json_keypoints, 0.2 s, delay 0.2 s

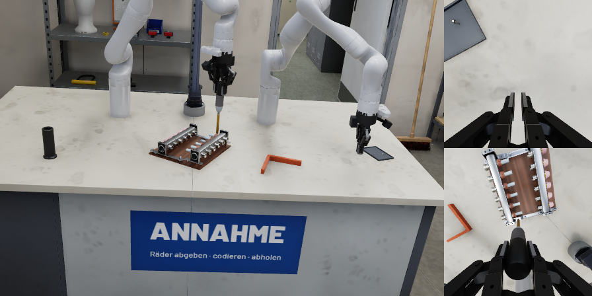R 335 93 999, 0 1 -100, -71 -70 0, 31. L 486 624 844, 0 2 -100, 100 -8 0, 11. Camera 2093 -18 1566, -90 7 -42, 4 100 7
{"right": {"points": [335.1, 91.7, 1118.9, 353.3, 110.5, 999.0, 316.6, 74.5, 998.8]}, "left": {"points": [485.3, 622.6, 964.1, 501.1, 623.2, 844.1, 470.3, 625.8, 844.1]}}

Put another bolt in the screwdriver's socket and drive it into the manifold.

{"right": {"points": [335.1, 91.8, 1119.7, 342.3, 99.8, 999.8, 327.6, 85.4, 999.7]}, "left": {"points": [468.6, 665.6, 961.3, 485.7, 662.4, 841.6, 455.3, 656.3, 841.4]}}
